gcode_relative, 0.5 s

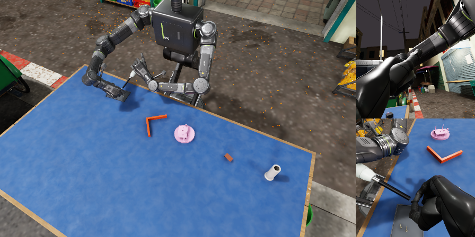R 469 -182 86, -60 -10 -80, 10 97 -20, 0, tips 19 38 106, 19 51 108, 6 44 69, -10 41 62, -21 40 56. L 259 -174 161, -58 -77 -28, -17 45 -88, 0, tips 67 -95 80, 21 -46 86, 5 -38 78, -11 -35 74, -29 -46 75. Base. Camera 1132 586 1065, -52 -28 -81, -46 89 -1

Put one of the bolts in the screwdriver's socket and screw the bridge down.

T1 G91 G1 X0.4 Y0.2 Z0.7
T1 M100 (little) -0.3 0.0 0.9
T2 G91 G1 X-2.8 Y1.0 Z3.0
T2 M100 (middle) 0.0 1.0 -0.9
